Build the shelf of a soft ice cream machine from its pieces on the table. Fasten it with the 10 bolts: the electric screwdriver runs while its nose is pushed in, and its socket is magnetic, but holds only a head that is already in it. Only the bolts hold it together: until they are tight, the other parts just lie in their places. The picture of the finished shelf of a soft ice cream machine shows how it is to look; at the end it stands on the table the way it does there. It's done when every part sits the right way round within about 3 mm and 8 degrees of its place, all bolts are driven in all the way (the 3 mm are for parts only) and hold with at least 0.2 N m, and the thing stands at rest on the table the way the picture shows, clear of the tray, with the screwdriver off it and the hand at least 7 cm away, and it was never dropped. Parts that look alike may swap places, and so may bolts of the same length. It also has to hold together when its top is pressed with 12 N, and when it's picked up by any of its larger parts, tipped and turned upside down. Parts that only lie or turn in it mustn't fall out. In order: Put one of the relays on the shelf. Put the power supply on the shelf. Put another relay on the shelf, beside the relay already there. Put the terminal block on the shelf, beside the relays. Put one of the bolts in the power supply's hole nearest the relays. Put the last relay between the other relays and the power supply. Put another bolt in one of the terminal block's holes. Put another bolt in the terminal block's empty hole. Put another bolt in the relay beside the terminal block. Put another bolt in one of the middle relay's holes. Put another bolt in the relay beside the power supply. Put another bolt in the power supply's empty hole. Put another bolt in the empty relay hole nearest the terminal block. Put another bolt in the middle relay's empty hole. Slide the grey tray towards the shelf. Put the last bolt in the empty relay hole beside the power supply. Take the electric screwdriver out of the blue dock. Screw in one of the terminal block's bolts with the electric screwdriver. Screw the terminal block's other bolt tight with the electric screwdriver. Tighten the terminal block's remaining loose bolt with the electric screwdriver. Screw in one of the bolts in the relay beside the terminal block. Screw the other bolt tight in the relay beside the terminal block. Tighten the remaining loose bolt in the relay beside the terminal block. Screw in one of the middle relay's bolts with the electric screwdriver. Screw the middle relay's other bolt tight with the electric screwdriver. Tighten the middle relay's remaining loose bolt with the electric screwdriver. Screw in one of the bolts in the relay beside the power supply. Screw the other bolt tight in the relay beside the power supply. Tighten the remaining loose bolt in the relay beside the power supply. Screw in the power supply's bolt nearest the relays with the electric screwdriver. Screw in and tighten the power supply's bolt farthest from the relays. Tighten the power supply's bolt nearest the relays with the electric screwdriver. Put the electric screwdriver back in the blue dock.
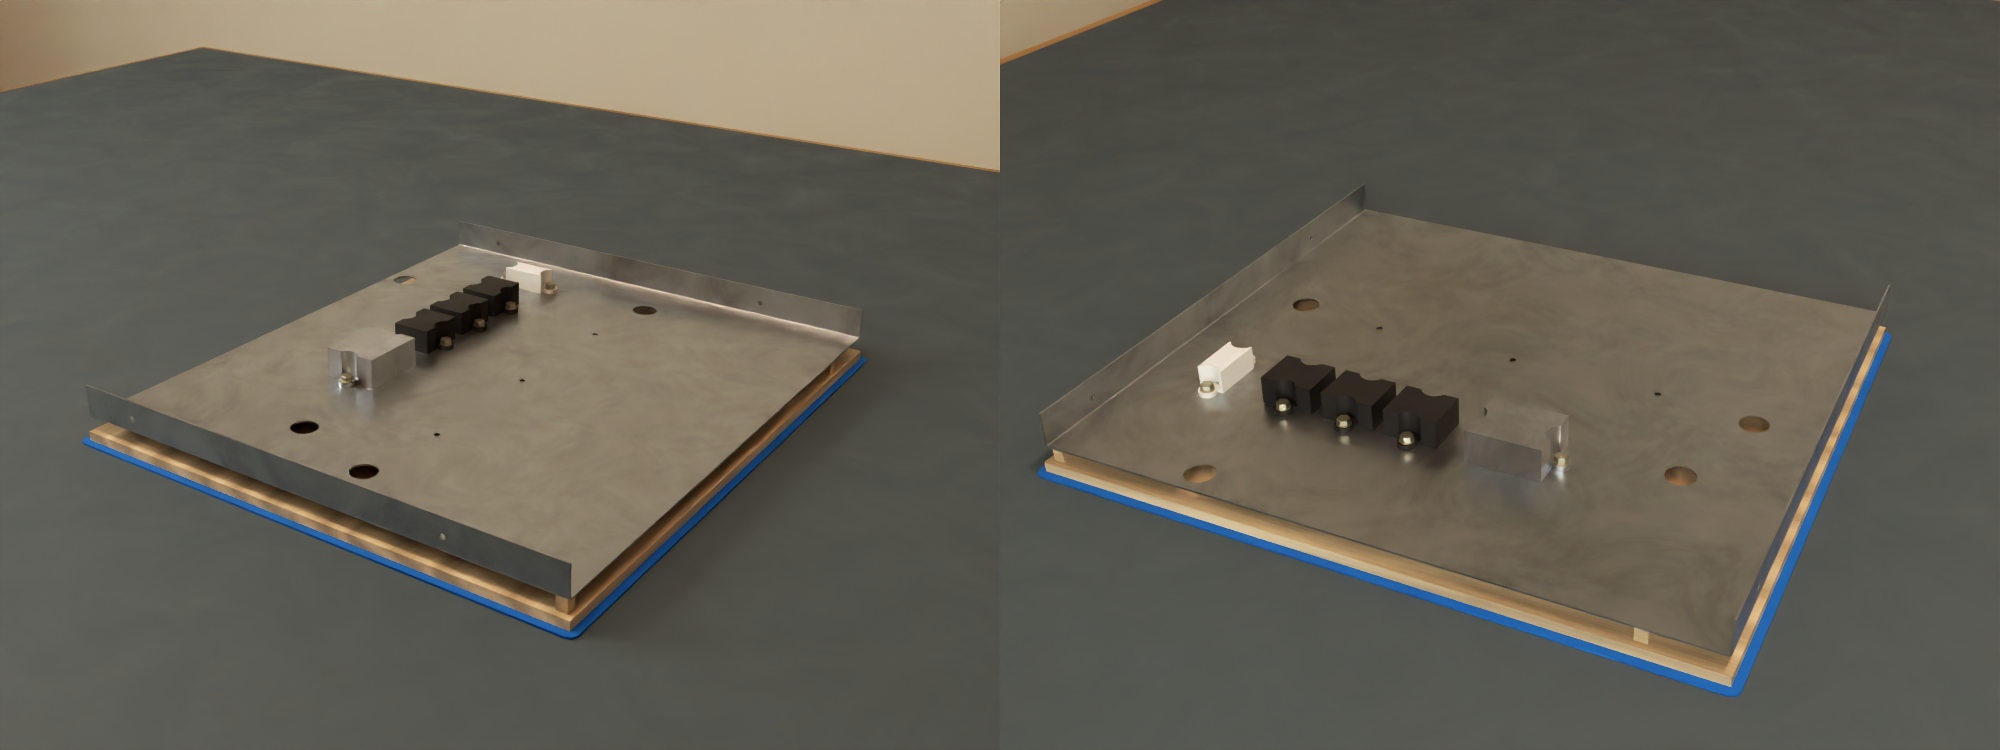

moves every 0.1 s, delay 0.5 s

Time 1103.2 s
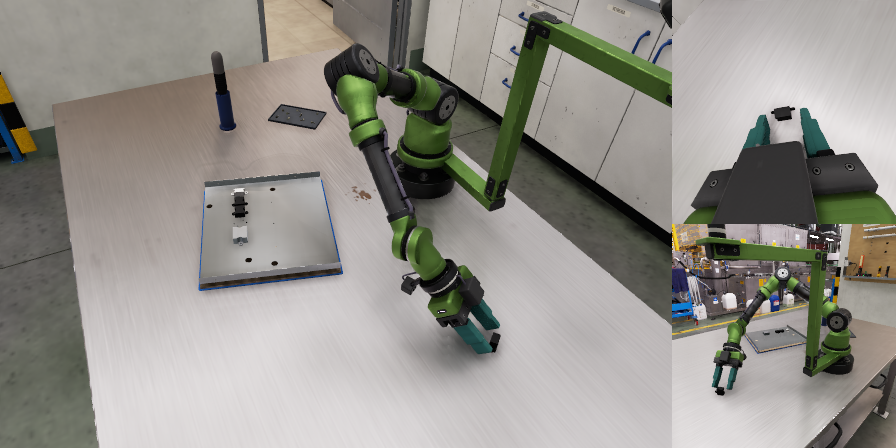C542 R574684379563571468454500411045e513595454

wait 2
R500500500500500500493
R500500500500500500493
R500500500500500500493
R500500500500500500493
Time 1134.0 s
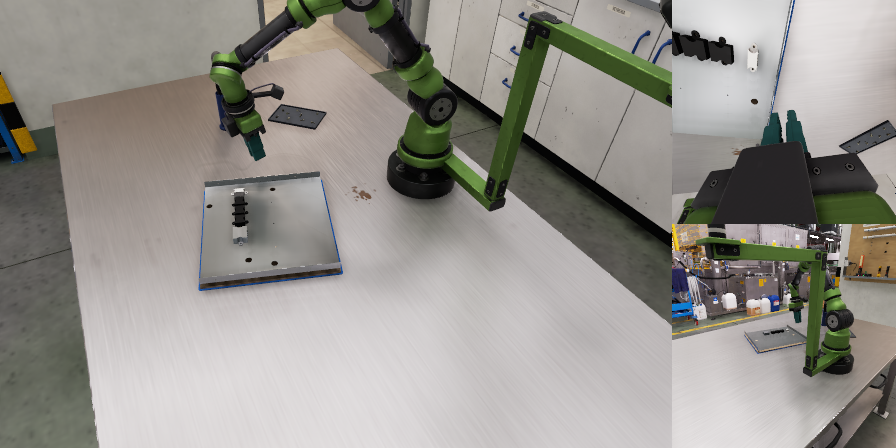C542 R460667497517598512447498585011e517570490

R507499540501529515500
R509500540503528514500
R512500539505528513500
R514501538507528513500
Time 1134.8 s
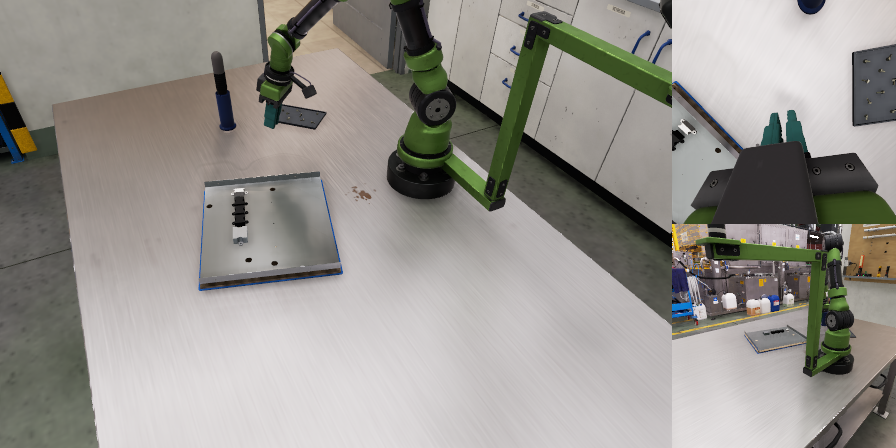C542 R466667533477597511536498593011e532561501

R520504534513529508500
R520504533513529507500
R521506532514528505500
R520508530515528504500
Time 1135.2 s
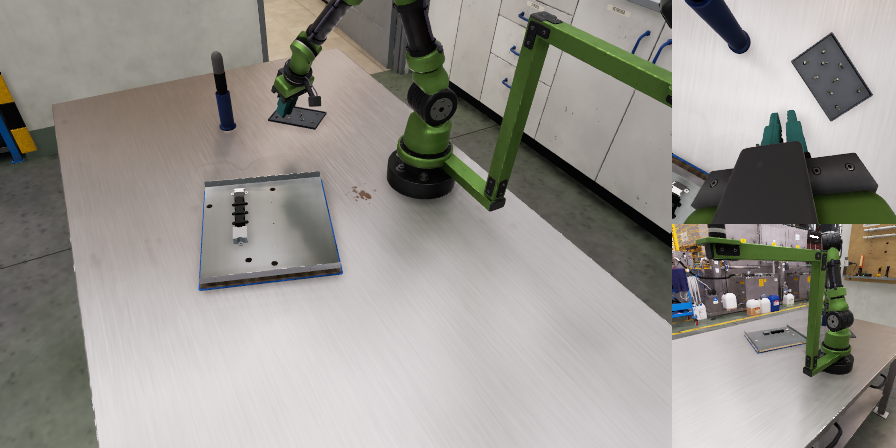C542 R473668550470589534572498569011e534561498

R520511529515529502500
R520512528515529501500
R518512524513525500500
R514509518510519500500
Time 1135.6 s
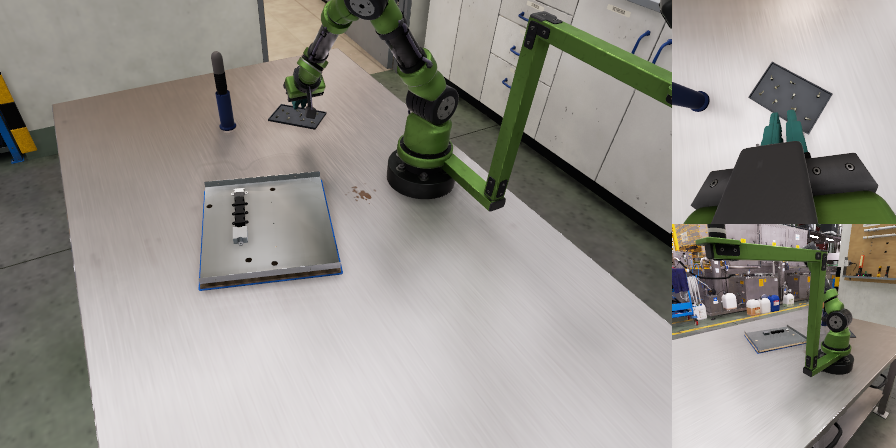C542 R481669562479578558593498537011e521570481

R509505511506512500500
Re495518498
R501501501
hold
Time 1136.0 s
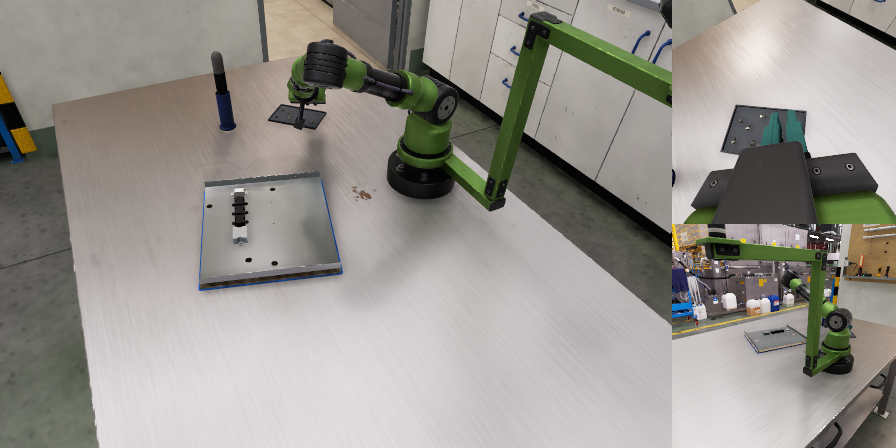C542 R491674576509560579599499489011e501598466

hold
hold
hold
hold
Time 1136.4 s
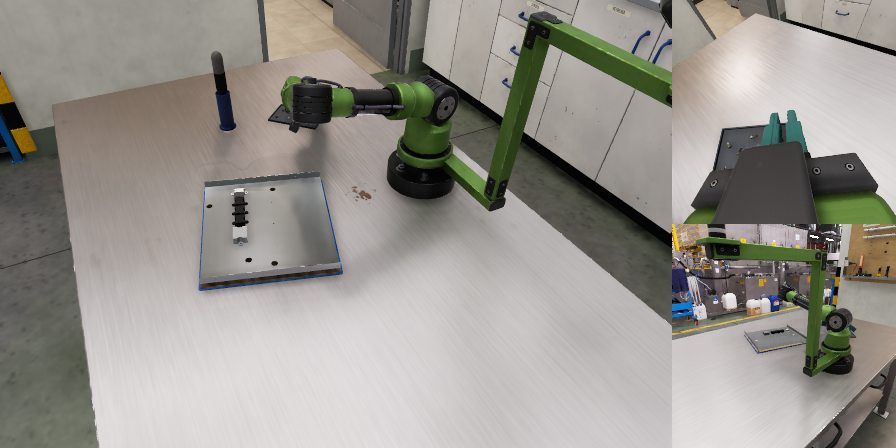C542 R494676580521555581597500474011e495615463

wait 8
R500503500
R500508500
R500513500
R499515499
R499513499
R500509500
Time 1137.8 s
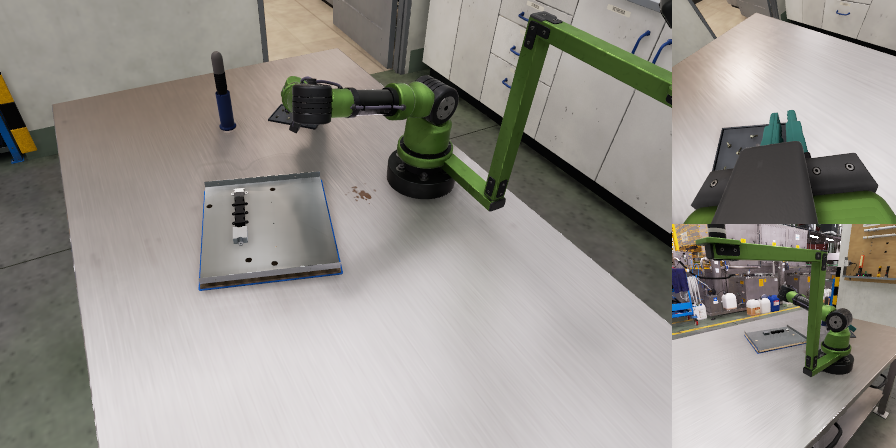C542 R494676580521555581597500475011e495615463

R500505500
R500502500
hold
hold
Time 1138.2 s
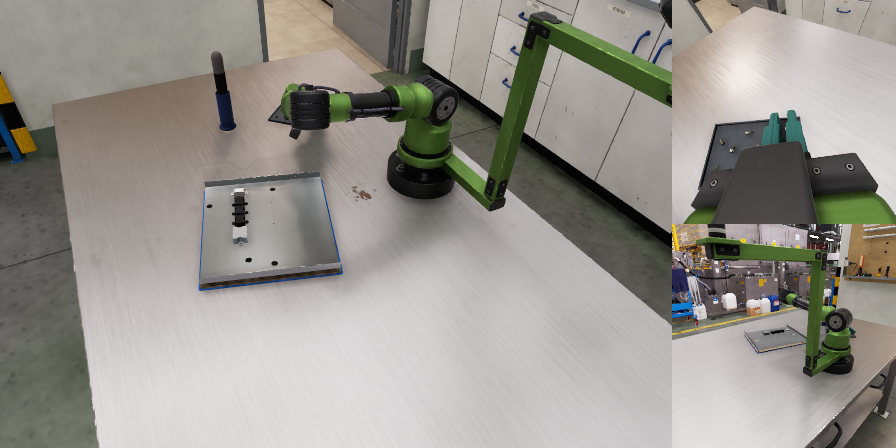C542 R494681580521555581597500475011e494618464

R500500500
hold
hold
R500500500500500500496
hold
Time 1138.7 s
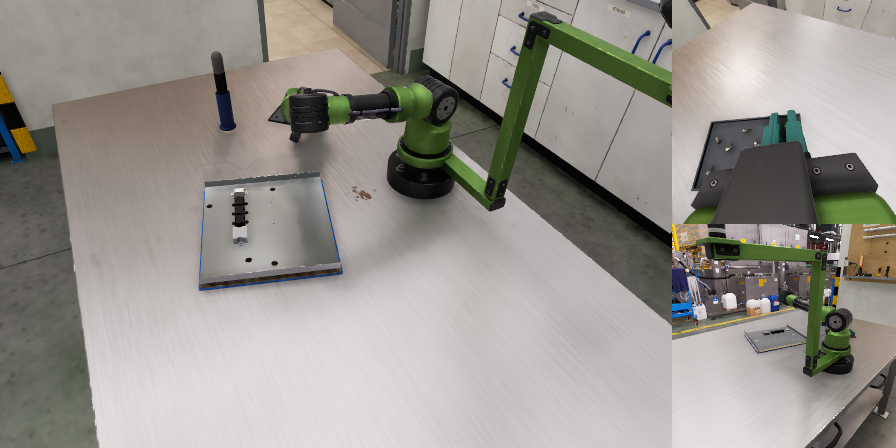C542 R494684580521555581597500475011e493620464

hold
hold
R500500500500500500497
hold
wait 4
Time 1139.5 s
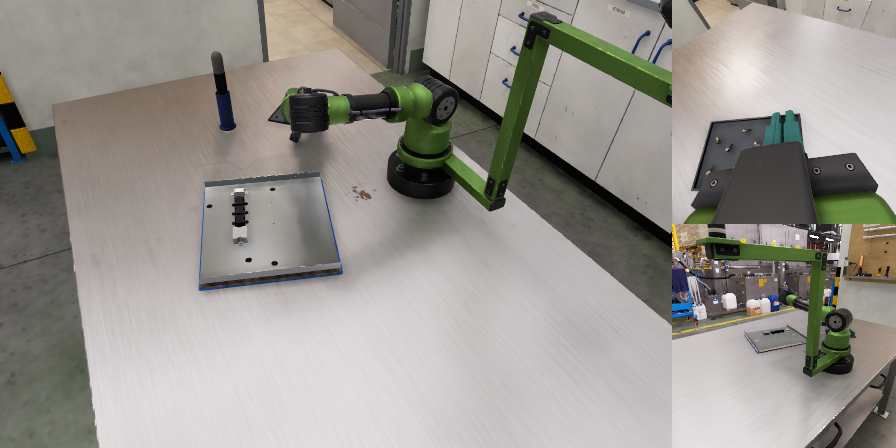C542 R494684580521555581597500475007e493620464

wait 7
R499497499
R498491497499502501500
R492486488494505503500
R483484476488510505500
R476483466484514507500
R472483460482516508500
R471486456482517509500
R471490454482517510500
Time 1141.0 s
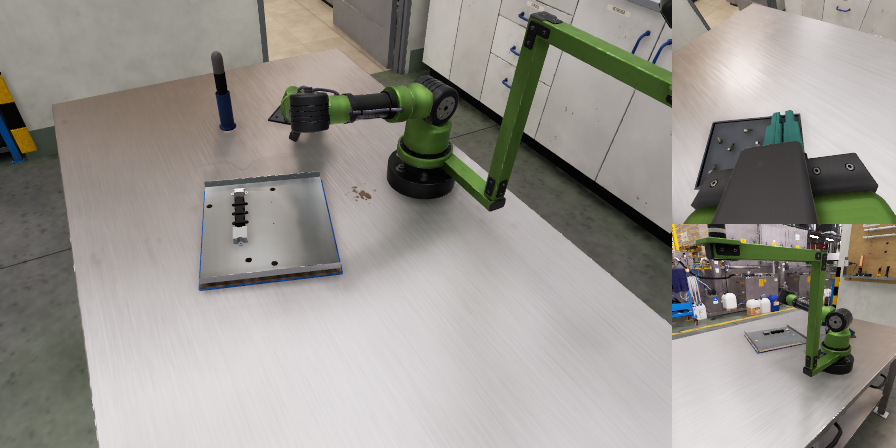C542 R493682580522555581596500474006e494619464

R471493452482517512500
R473495450483517513500
R476497448484517514500
R478499446484516515500
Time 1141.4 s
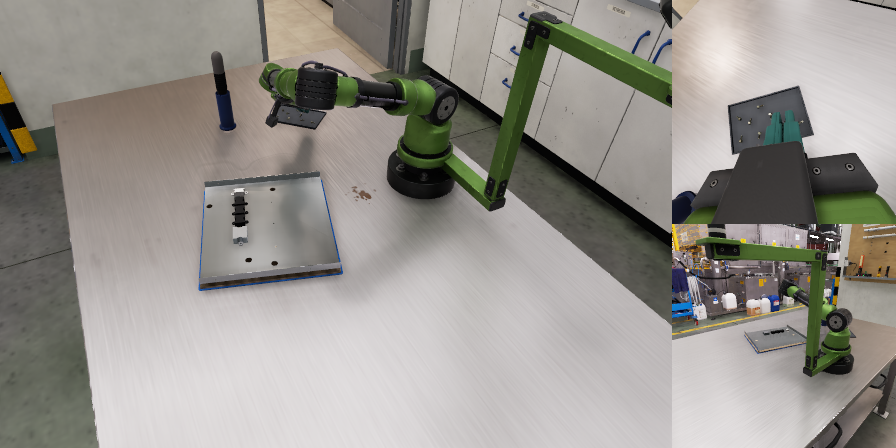C542 R484675566528573562590502456006e498606464

R481500445485516516500
R486501445487517516500
R490503445488517517500
R492504445488516518500
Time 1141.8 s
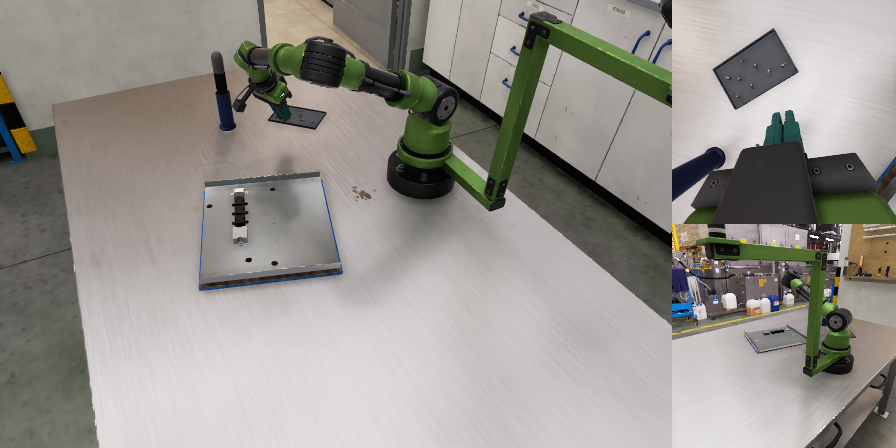C542 R471671546526590534576503435006e501597467

R494505446489516519500
R495507447491517519500
R496510449492517519500e538511465
R496512453493516519500
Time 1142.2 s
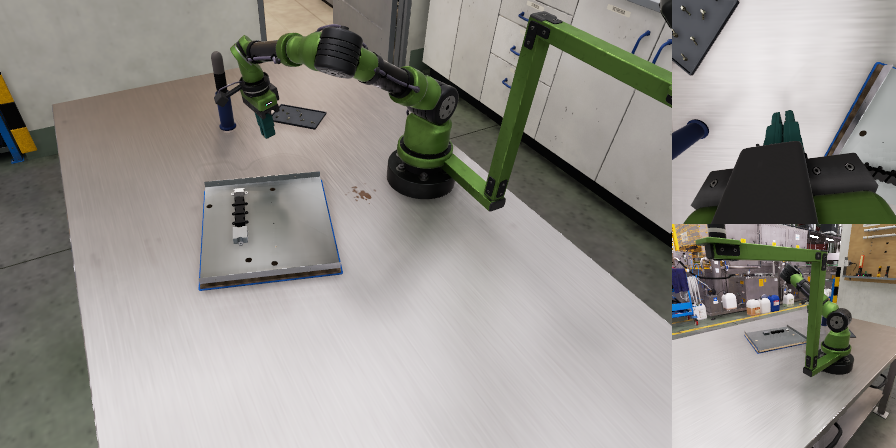C542 R463671522508599509556503417006e508590463

R497512464495512516500
R498511479497507510500
R499509491498503505500
hold
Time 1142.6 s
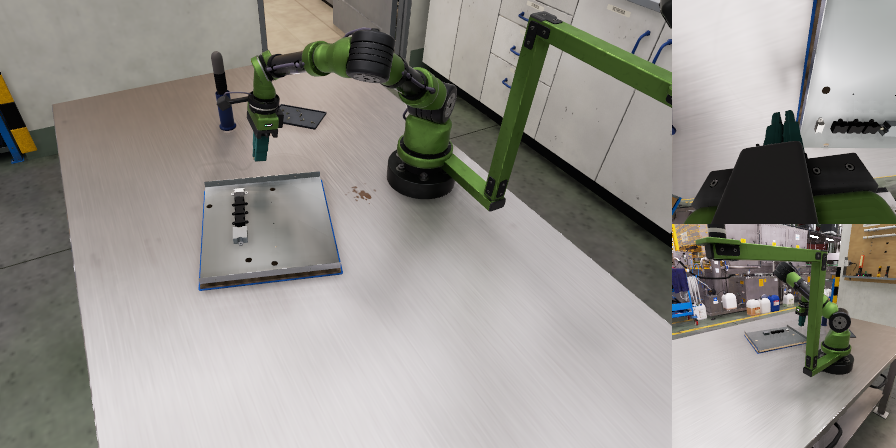C542 R460673502484599496536502407006e523588451

hold
hold
hold
hold
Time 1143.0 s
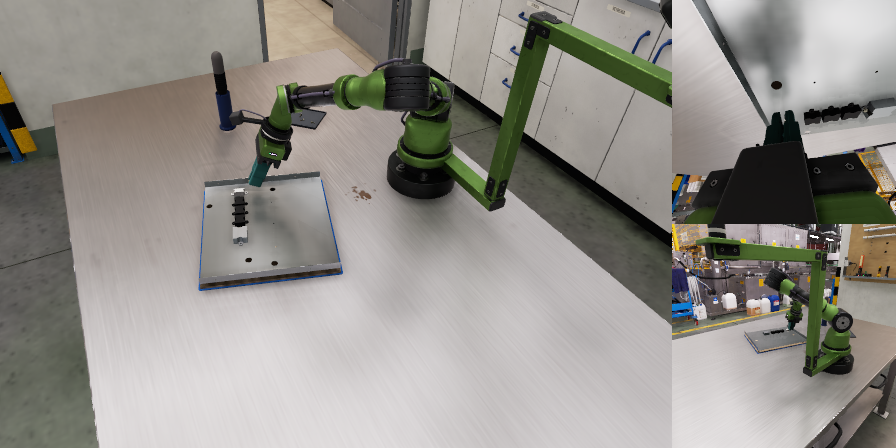C542 R459678484459591494516501401006e535596439

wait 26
R498502500500500499500
R495504499500500498500
R494505499500500498500
R495505499500500498500
R497505499500500498500
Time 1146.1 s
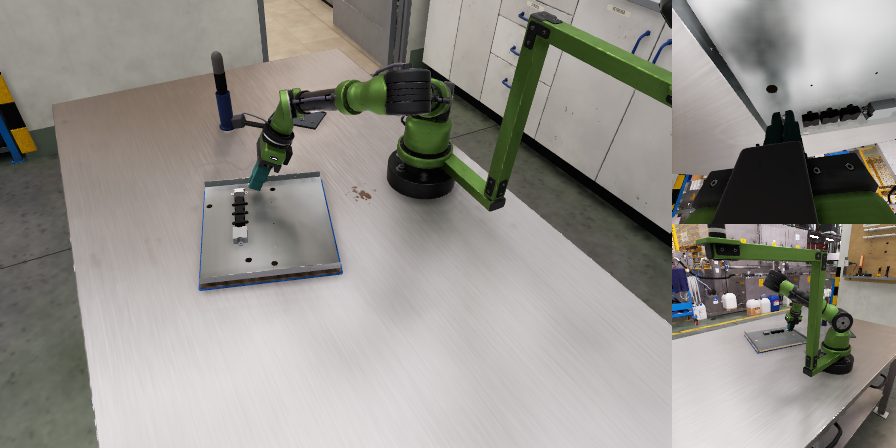C542 R458679483456590494515500401006e535596438

R499504499500500498500
R500503500501500496500
R500502500501500494500
hold
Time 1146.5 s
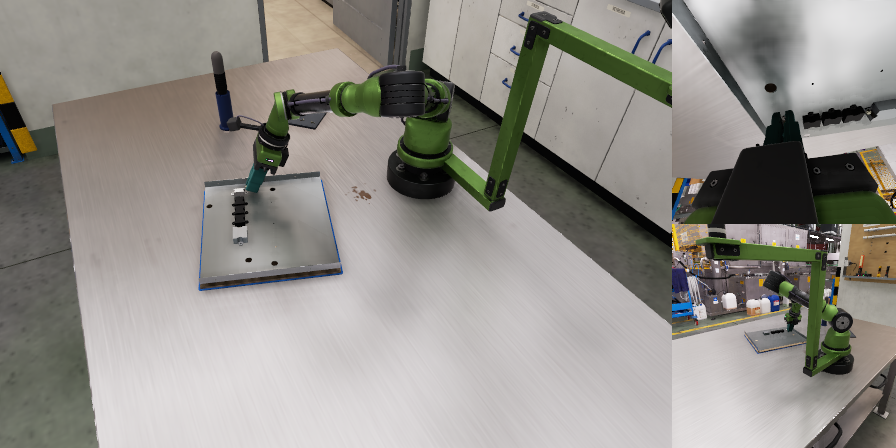C542 R456681482459591494515500401006e533597438

R500502500
hold
hold
hold
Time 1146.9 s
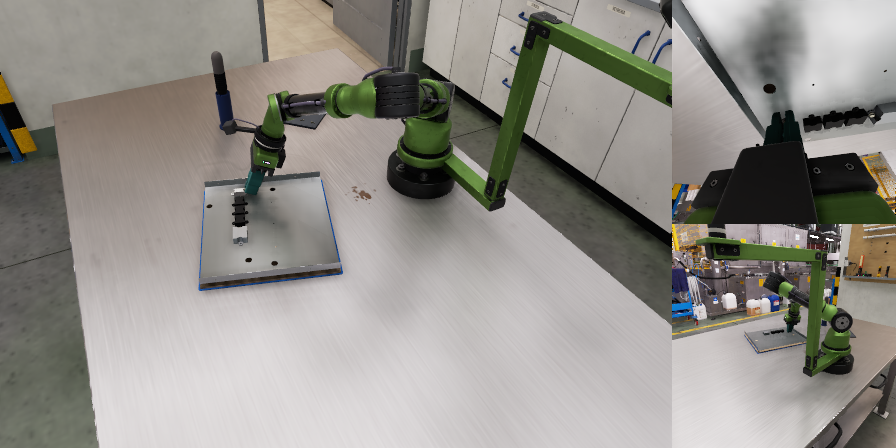C542 R456682482462592494515500401006e531598439

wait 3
R501501501501500499500
hold
hold
R499500500
hold
R500501500
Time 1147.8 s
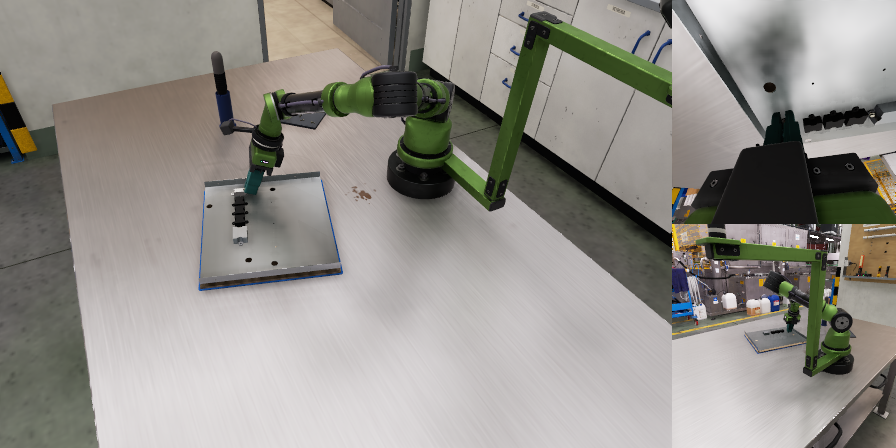C542 R456682482465594494515499401006e530598439

hold
hold
hold
hold
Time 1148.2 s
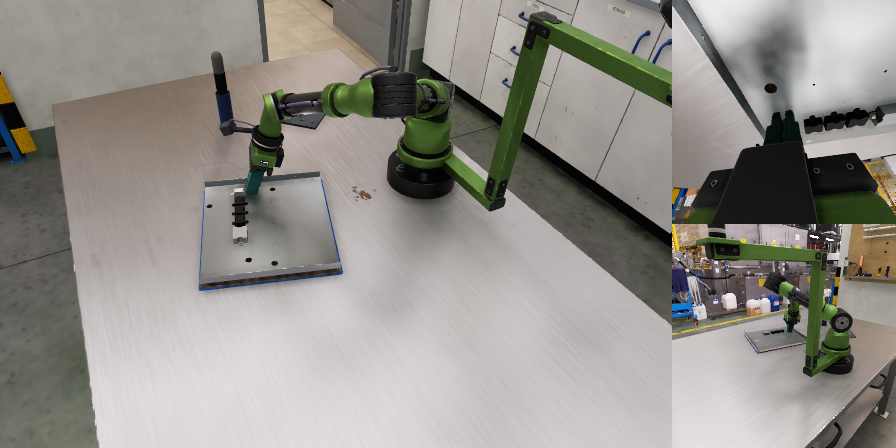C542 R456683482466594495515500401006e530598439

hold
hold
hold
hold
hold
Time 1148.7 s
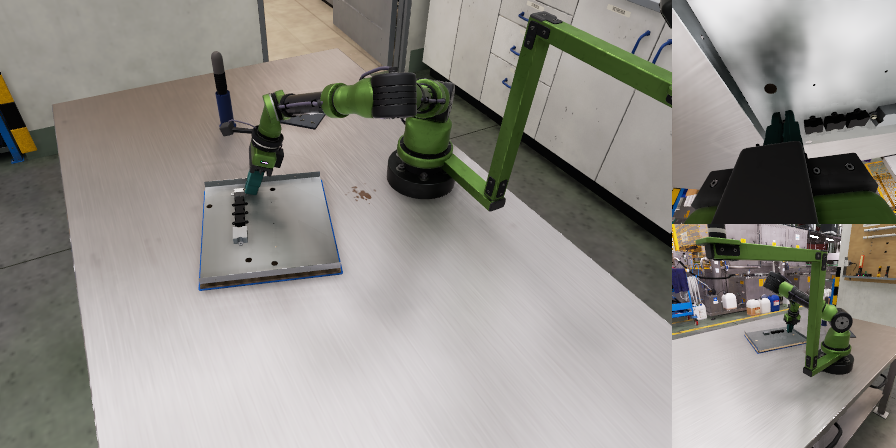C542 R456683482466594495515500401006e530598439

hold
hold
hold
hold
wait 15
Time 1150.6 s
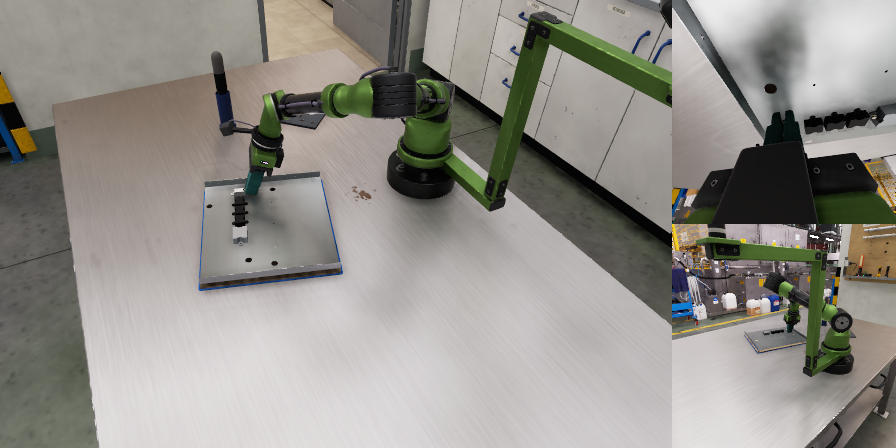C542 R456683482466594495515500401006e530598439

hold
hold
hold
hold
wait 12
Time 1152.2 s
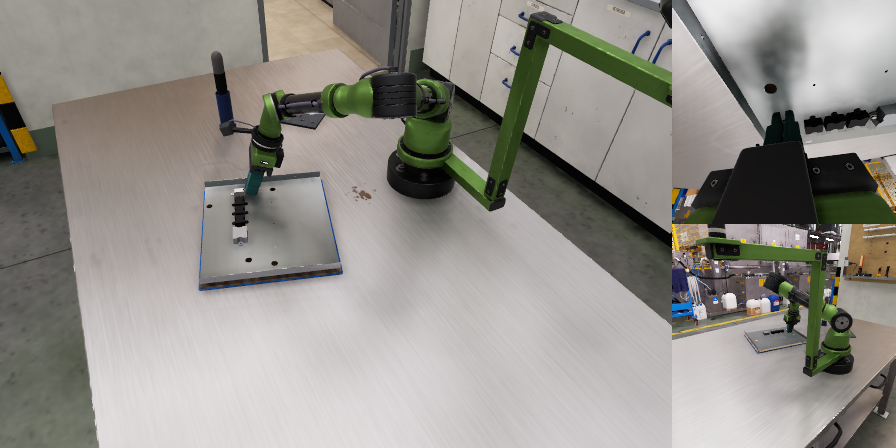C542 R456683482466594495515500401006e530598439

hold
hold
hold
hold
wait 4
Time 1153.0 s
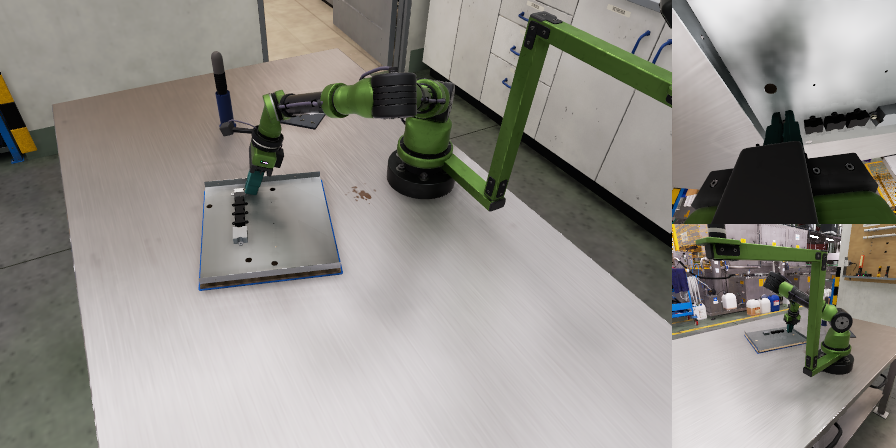C542 R456683482466594495515500401006e530598439

hold
hold
R501500499500500500505
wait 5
R500497501
R499490502500499499500
R500484508501495497500
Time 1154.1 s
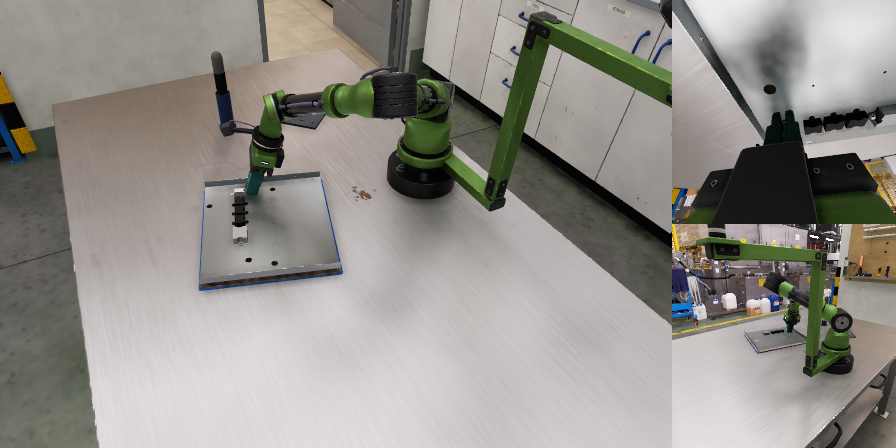C542 R456683482466594495515500401006e530598439

R501480521502488492500
R503479533504482488500
R504477541506479486500
R504478545507477485500
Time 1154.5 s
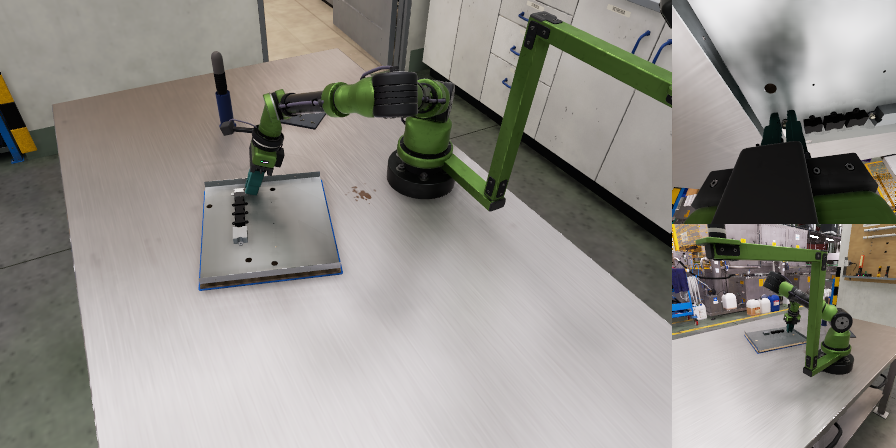C542 R456682482466594495515500401011e530598439

R504480548509476485500
R505483549511475485500
R505487548512474486500e481502519
R505490548513474487500
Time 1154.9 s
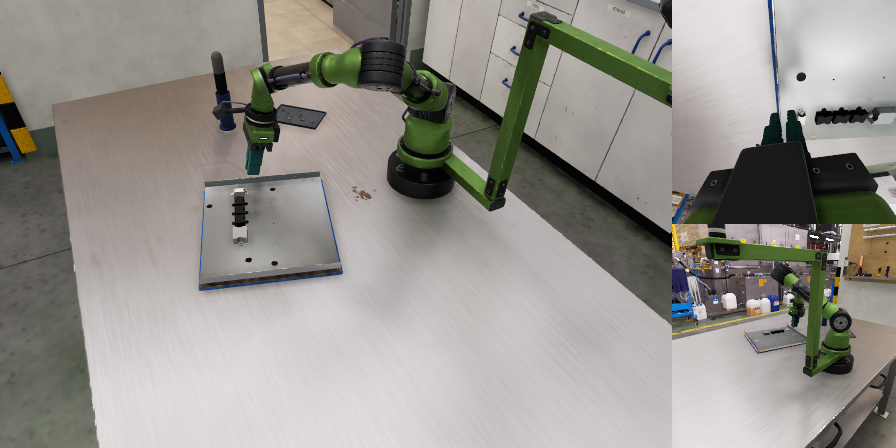C542 R457673493480598494535501406011e525590448

R506492549515474489500
R505494549516475490500
R504496548517475492500
R504499548518474494500
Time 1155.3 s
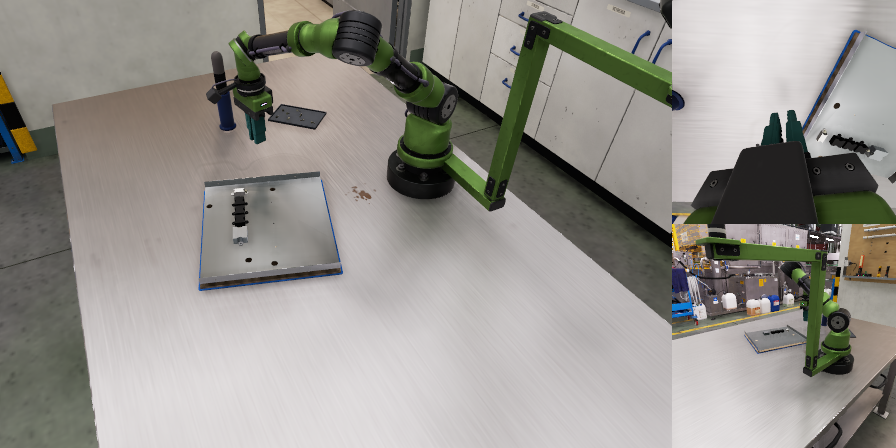C542 R459665514503600505566501425011e515584462

R504502549518474495500
R504506549519475497500
R505509549519475499500
R505513548518475501500
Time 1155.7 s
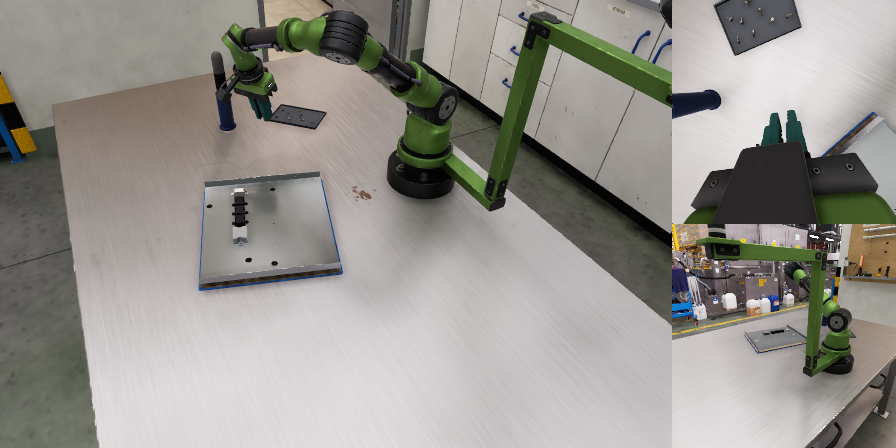C542 R462662535513595530590501456011e510585467

R504517547517476503500
R504519543517477504500
R504520540516479505500
R504519533513482505500
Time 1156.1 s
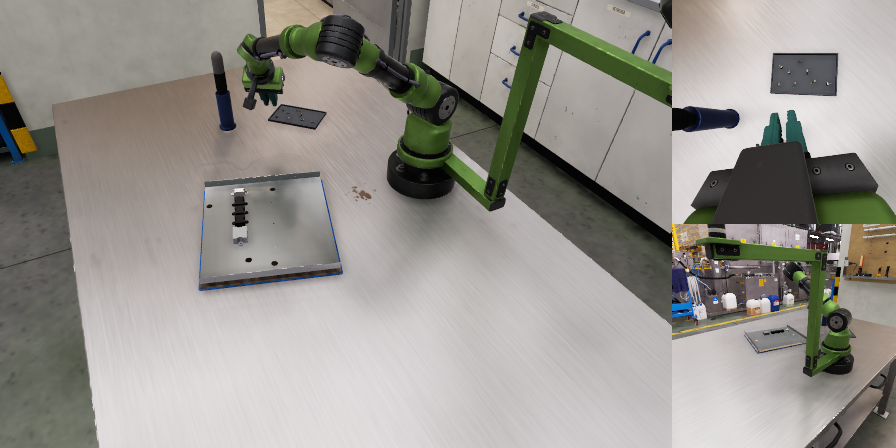C542 R464663556503582557600501494011e508587467

R503514523509487504500
R502508513505492503500
hold
R501501501
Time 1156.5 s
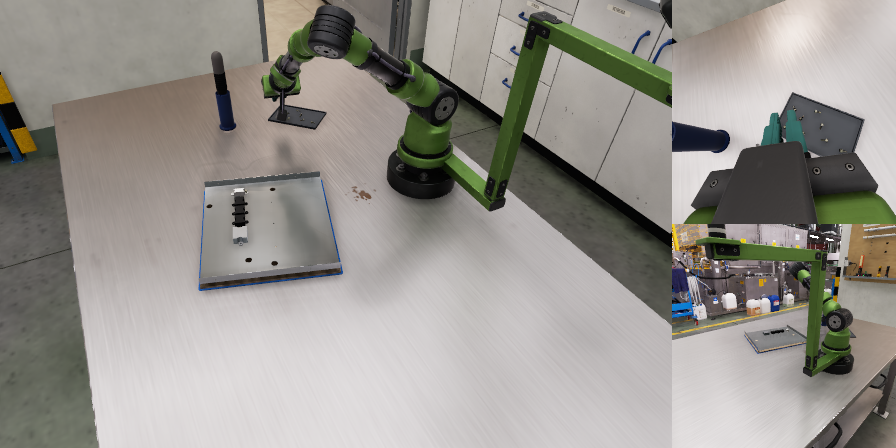C542 R465670574481567571597500526011e504586475

R500501500500500500500
hold
R500500500
hold
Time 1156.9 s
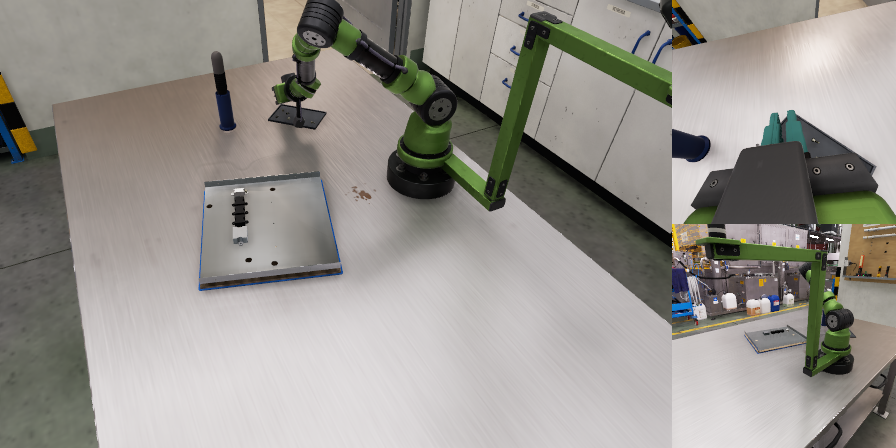C542 R467676585462555574589500545011e499587490

hold
hold
hold
hold
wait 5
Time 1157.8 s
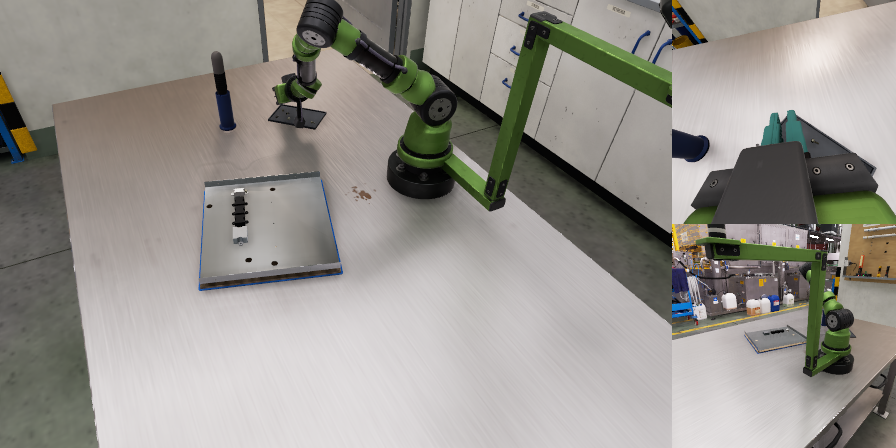C542 R467676585462555574589500546011e499587491

hold
R500505500
R500511500
R500514500
R501515500
R500512500
R500508500
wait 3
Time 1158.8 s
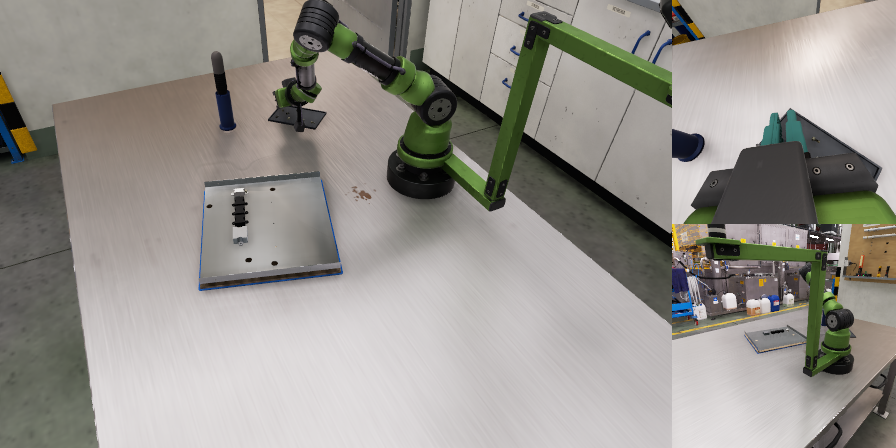C542 R467680585462555574589500546011e496590491

hold
hold
hold
hold
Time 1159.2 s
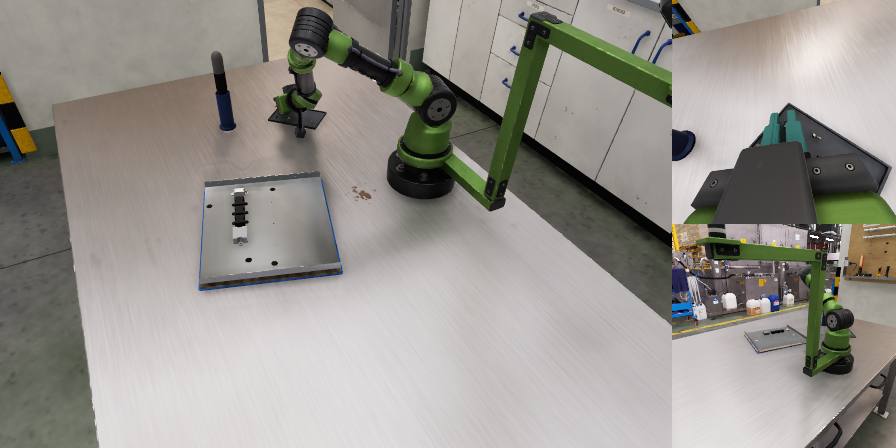C542 R467684585462555574589500546011e494593492

R500501500500500500497
R500501500500500500504
R500500500
hold
R500500500500500500504
R500500500
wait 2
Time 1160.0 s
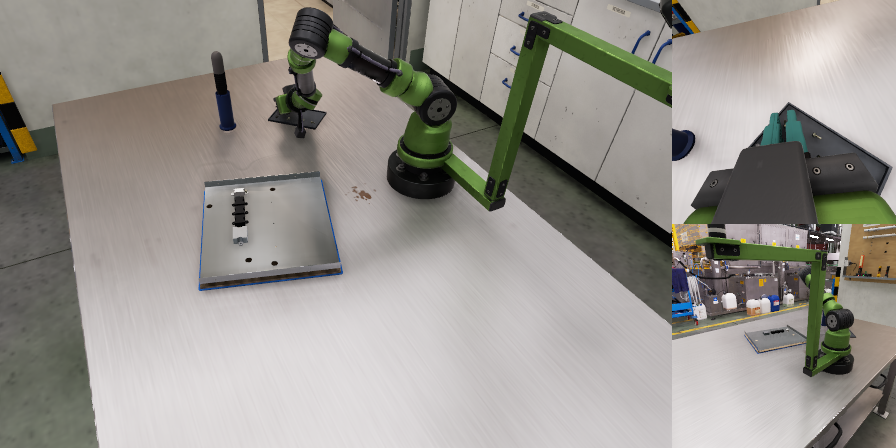C542 R467684585462555574589500546011e494593492

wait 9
R499497499
R499491496499499499500
R497486486495495497500
R493484472491490494500
R490485461488487491500
R489486454486485488500
R489488451485483487500
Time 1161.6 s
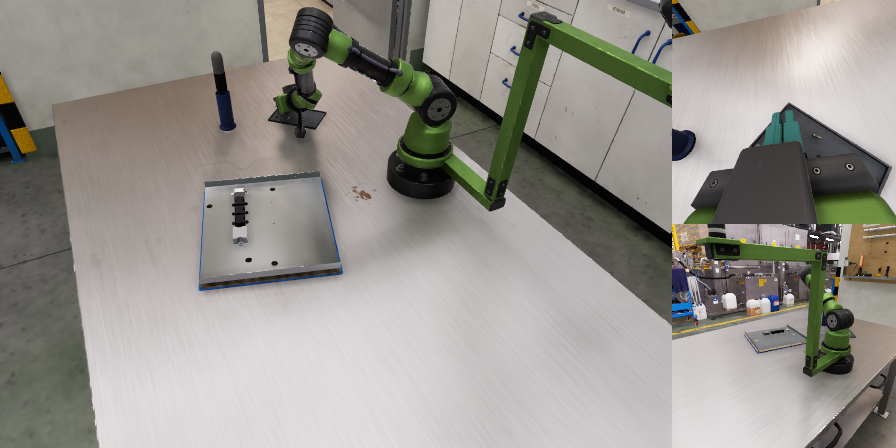C542 R467684585462555574589500546006e494593492

R488489449485483486500
R488491449486483485500
R488492449488482484500
R488494449489482483500
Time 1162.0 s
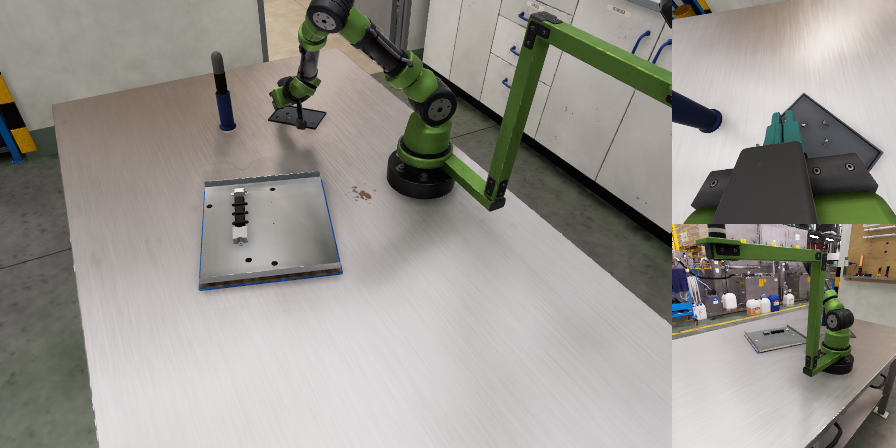C542 R464677574458566562582499557006e506578493

R488497448489483482500
R488499448489483482500
R488501449491483482500
R488502450493484481500
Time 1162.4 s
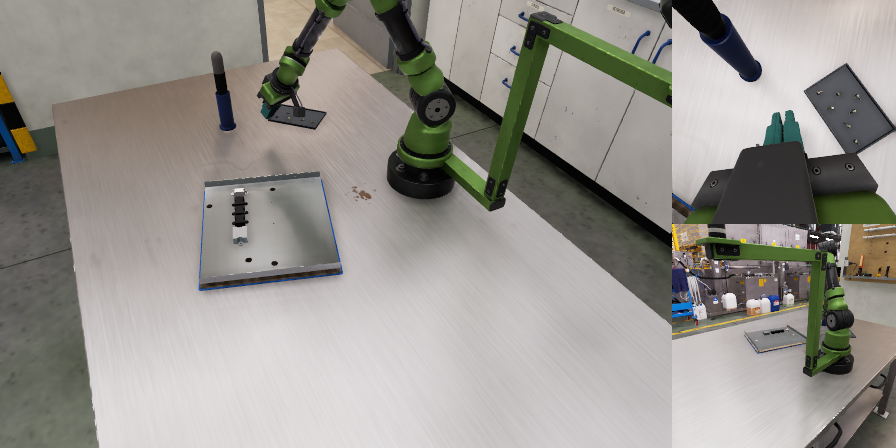C542 R459672552462585535565498576006e523565502

R488503450494484481500
R489504451495484481500
R490505452496484481500
R490506453497485482500
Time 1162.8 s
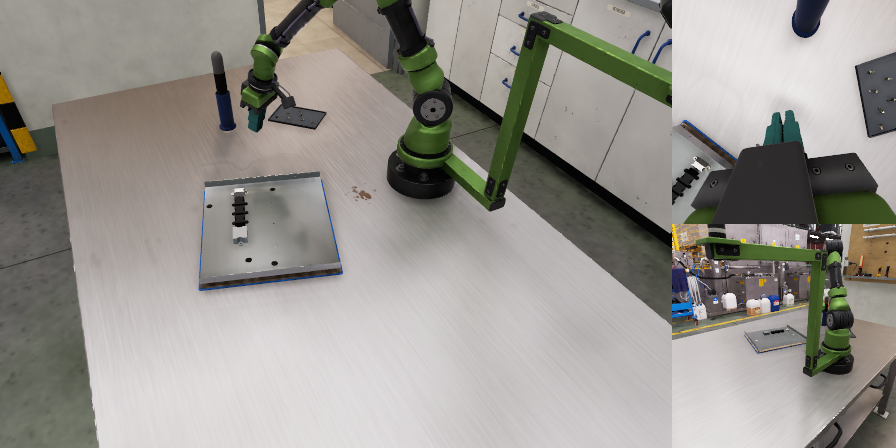C542 R453670530479597513543497590006e523565507

R490508454498485482500
R490510455499486483500
R490511459500487484500
R493511469500490488500
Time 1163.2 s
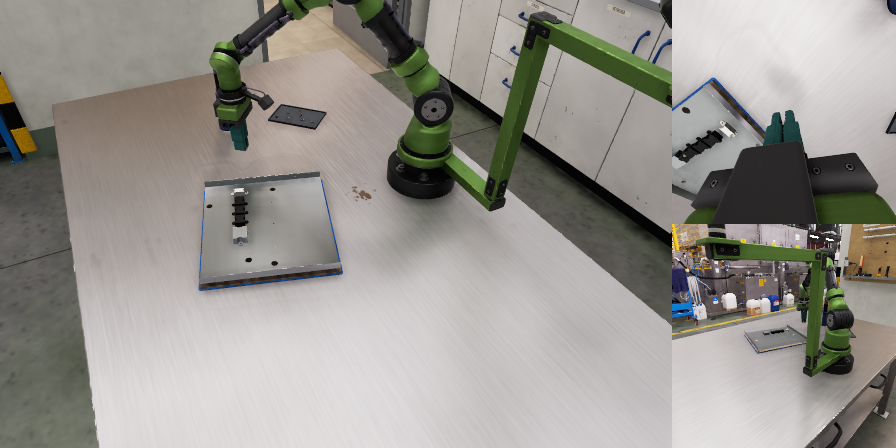C542 R448671511502600502521497598006e511573504

R497511483500495493500
R499508494500499497500
hold
hold
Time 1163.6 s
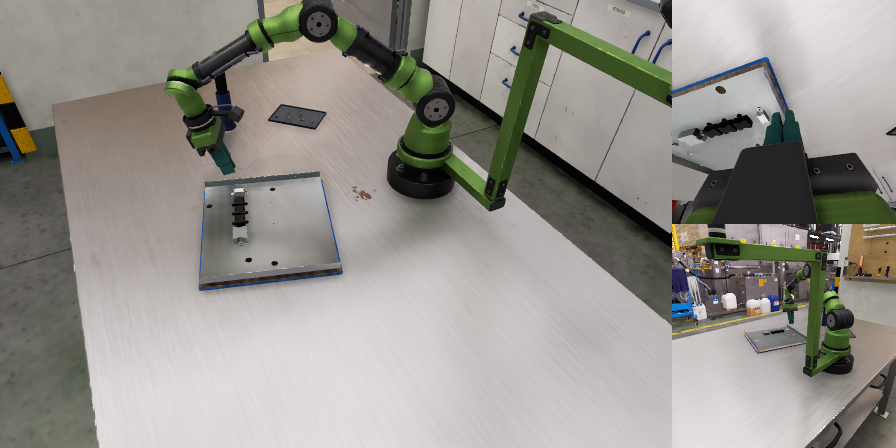C542 R443675489532595503495499600006e496590496

hold
hold
hold
hold
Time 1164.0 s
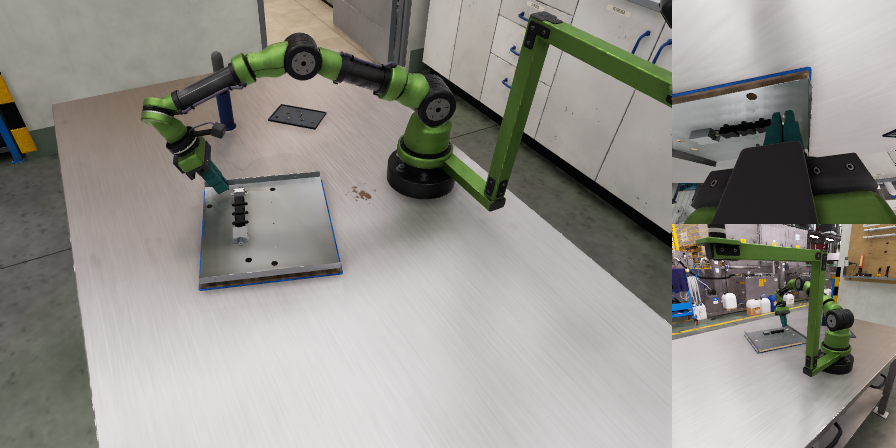C542 R441679480543590507485500599006e489604490

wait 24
R502502501
R505505501
R506506501
R504506500
R502505501499499503500
R501504500499499507500
